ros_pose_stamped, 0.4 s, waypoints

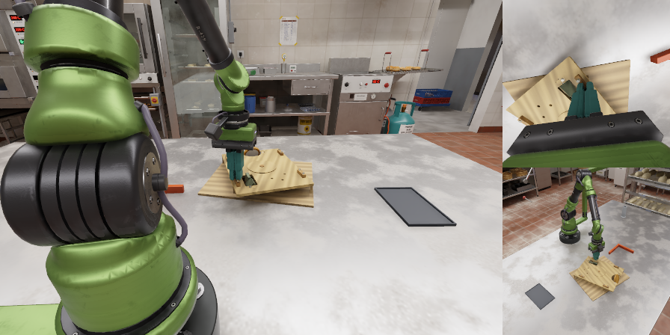R 339 -99 57, 0 0 -100, 24 97 0, 5. Camera -174 -122 314, 90 -2 -43, -3 -100 -1
pose: {position: {x: 0.3392, y: -0.0987, z: 0.0567}, orientation: {x: 0.121, y: 0.993, z: 0.000, w: 0.002}}
gripper: {position: 0.0049}

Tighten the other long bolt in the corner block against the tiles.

pose: {position: {x: 0.3351, y: -0.0984, z: 0.0437}, orientation: {x: 0.187, y: 0.982, z: -0.002, w: -0.003}}
gripper: {position: 0.0000}
